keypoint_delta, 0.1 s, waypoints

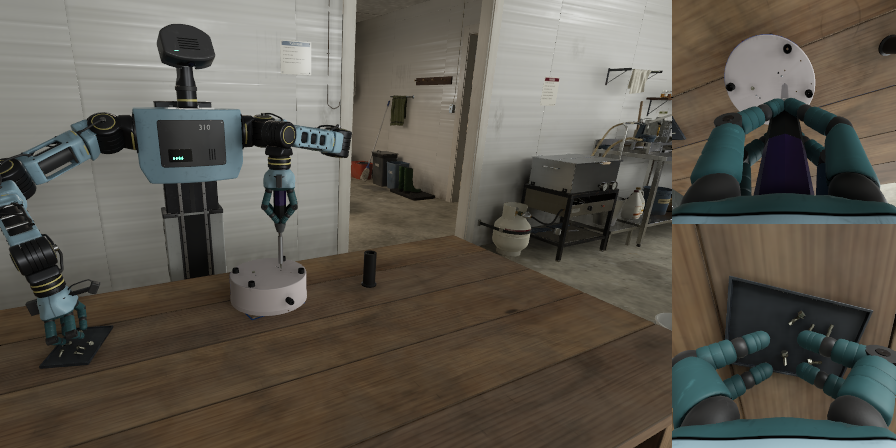R -591 546 795, 18 98 8, 38 0 -92, 23, tips 19 -20 109, 19 20 110, -19 20 109, -19 -20 110. L -146 311 1029, -1 100 -1, 99 1 11, 0, tips 19 7 128, 19 -6 128, -19 -8 129, -19 10 130. Base. Camera 1320, 1 30 95, 100 -2 0

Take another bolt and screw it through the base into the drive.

R500500500502500496498500504t500501500i500500500m500499500r500501500 L500508501500500498500500498t499489495i500519489m500521488r500477487 B500499500
